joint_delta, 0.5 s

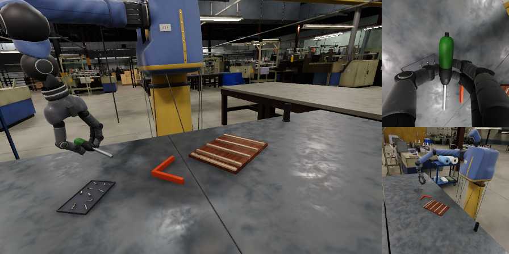R joints 84 58 -104 89 -76 10 -6, 700 -469 144, -20 17 -97, -58 78 25, 21, tips 0 -22 176, 15 21 178, -15 22 177. Torso joints 838. Base. Camera 1343 -292 374, -91 27 -31, 30 95 -6

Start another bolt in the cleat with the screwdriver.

R581396271395500515190485t500526489i500480493m500480492 B500500500
